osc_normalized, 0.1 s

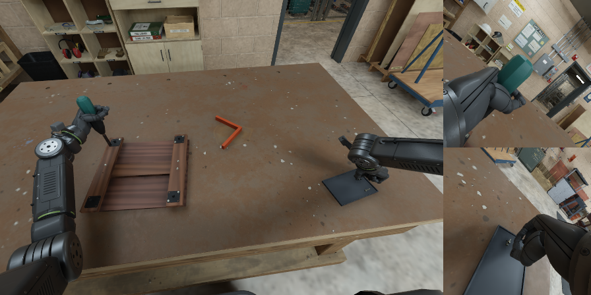R 428 -511 28, 0 0 -100, 6 -100 0, 0, tips 14 34 90, 16 43 92, 6 36 60, -8 34 54, -18 33 49. L 700 296 184, 50 -87 -1, -86 -50 -9, 0, tips 12 -37 97, 18 -23 95, 6 -33 65, -8 -32 64, -19 -31 62. Base. Camera 129 -12 593, 65 -8 -75, -12 -99 0

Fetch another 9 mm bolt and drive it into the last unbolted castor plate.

[0.003, -0.002, 0.000, 0.001, 0.004, 0.113, 1.00, 0.000, 0.000, 0.000, 0.000, 0.000, 0.000, 0.000, 0.000, -0.009, 0.000, 0.003, -0.009, 0.000, 0.000, 0.000, -0.001, 0.001, 0.003, 0.000, 0.000, 0.000, 1.00, 0.000, 0.000, 0.000, 0.000, 0.000, 0.000, 0.000, 0.000, 0.000, 0.000, 0.000, 0.000, 0.000, 0.000, 0.000, 0.000, 0.000, 0.000]
